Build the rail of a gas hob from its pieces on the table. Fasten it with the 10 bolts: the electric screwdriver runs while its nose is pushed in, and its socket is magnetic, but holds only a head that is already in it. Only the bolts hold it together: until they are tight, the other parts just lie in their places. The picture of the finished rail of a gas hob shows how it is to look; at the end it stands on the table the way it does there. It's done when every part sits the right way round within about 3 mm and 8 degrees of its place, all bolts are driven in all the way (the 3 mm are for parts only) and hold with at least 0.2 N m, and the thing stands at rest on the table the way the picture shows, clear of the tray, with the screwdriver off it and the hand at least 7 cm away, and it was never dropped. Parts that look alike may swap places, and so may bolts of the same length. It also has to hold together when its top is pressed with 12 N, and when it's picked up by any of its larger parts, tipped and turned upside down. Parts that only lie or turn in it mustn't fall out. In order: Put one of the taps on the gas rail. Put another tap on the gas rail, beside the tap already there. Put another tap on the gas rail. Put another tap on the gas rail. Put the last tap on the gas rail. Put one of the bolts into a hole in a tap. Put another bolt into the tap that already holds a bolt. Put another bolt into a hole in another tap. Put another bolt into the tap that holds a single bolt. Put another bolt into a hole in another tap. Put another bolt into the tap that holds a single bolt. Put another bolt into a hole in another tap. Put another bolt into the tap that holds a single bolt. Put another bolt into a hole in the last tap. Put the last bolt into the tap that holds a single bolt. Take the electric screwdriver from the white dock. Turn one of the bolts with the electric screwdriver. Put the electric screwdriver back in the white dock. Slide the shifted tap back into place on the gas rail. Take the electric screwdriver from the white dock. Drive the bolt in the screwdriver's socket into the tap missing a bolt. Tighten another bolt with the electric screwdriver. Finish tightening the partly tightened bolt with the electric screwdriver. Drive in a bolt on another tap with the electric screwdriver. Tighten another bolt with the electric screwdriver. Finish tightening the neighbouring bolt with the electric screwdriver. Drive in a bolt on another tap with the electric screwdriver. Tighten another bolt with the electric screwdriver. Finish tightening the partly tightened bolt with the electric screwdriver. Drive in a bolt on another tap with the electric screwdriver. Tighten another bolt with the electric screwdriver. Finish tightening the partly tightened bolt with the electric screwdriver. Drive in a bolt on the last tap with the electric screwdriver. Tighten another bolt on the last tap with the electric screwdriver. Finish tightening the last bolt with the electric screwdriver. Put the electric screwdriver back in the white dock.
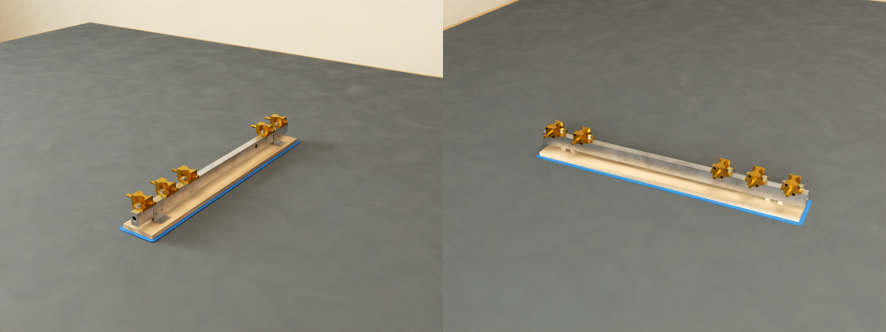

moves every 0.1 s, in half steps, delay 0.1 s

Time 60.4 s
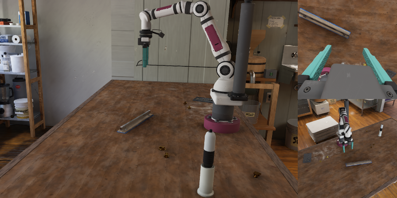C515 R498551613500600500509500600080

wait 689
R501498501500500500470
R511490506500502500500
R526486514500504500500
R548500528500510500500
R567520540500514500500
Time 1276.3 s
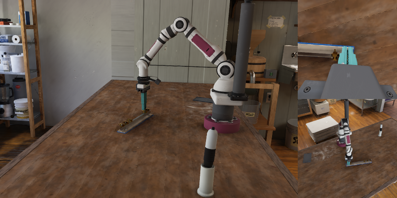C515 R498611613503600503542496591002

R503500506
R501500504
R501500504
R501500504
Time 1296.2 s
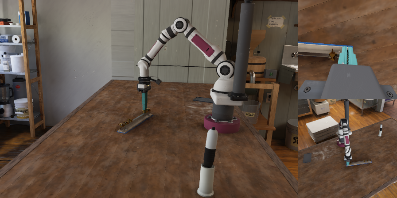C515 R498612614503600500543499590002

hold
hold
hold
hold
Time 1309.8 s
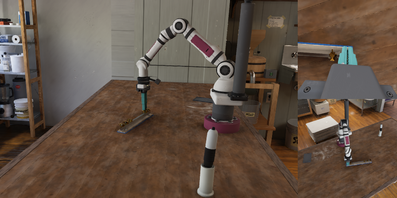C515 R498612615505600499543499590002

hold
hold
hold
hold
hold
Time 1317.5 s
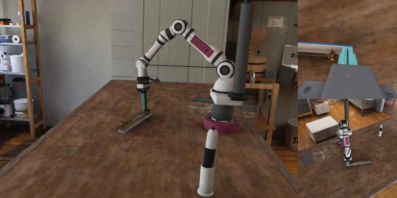C515 R498612615507600496543500590002

hold
R497500500503500500500
R497500500506502500500
hold
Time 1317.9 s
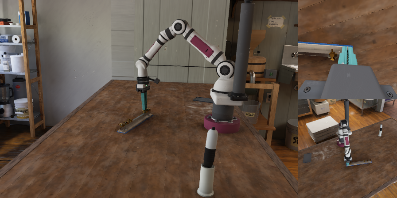C515 R498612614507600497543499590002

hold
hold
hold
hold
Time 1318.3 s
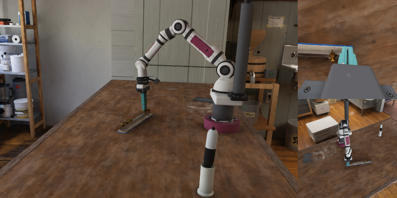C515 R498612614507600499544498590002

hold
hold
hold
hold
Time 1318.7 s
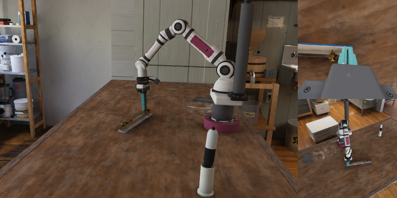C515 R498612615507600499544498590002

hold
hold
hold
hold
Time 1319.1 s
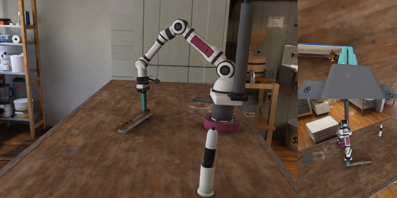C515 R498612615507600499544498590002

hold
hold
hold
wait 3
R501500501499502499500
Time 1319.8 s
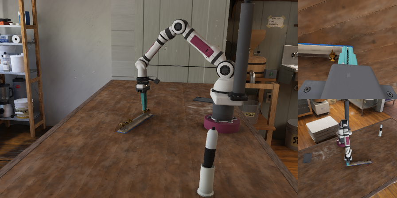C515 R498612615507600499544498590002

R501500501499504499500
hold
hold
hold
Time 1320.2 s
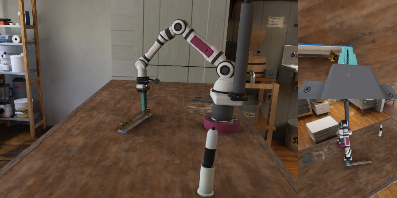C515 R498612615508600498546498589002

hold
hold
hold
hold
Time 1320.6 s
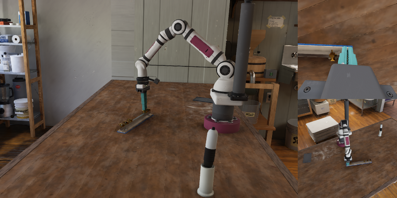C515 R498612615508600498546498589002

hold
hold
hold
hold
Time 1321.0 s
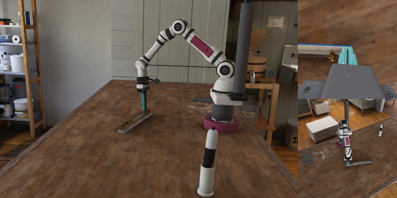C515 R498612615508600498546498589002

hold
hold
hold
hold
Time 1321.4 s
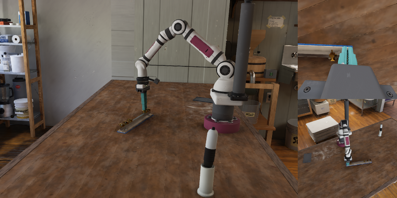C515 R498612615508600498546498589002

hold
hold
hold
hold
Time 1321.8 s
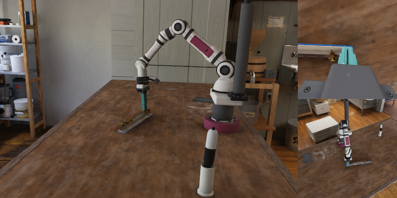C515 R498612615508600498546498589002

R501500499499500499500
hold
hold
hold
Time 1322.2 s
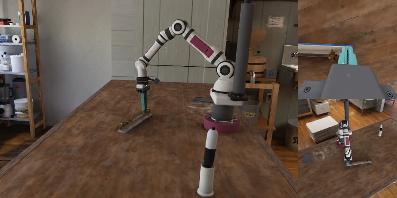C515 R499612614509600497546498589002

hold
hold
hold
hold
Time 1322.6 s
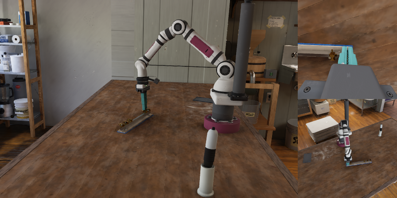C515 R499612615509600497546498589002

hold
hold
hold
hold
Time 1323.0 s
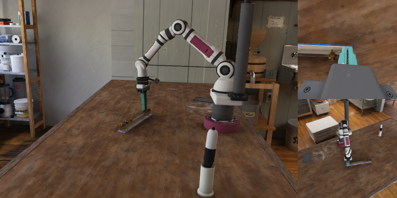C515 R498612615509600497546498589002

hold
hold
hold
hold
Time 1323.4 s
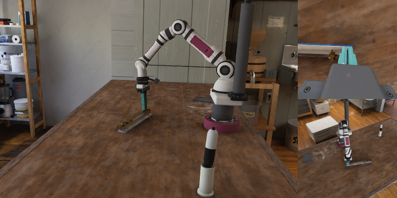C515 R498612615509600497546498589002

hold
hold
hold
hold
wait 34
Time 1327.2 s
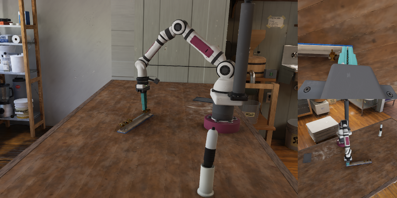C515 R498612615509600497546498589002

hold
hold
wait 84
R500500500500498503500
R500500500504498507500
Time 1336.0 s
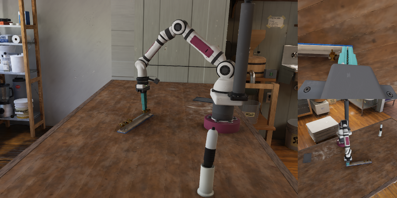C515 R498612615508600497546498589002

R499498499504496510500
R499498499504494510500
R499498499504496510500
R500498500504496510500
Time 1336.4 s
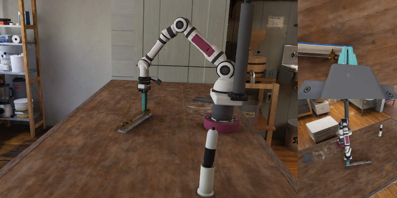C515 R498612614501600501543499590002

R500498500504496507500
R500500500
hold
hold
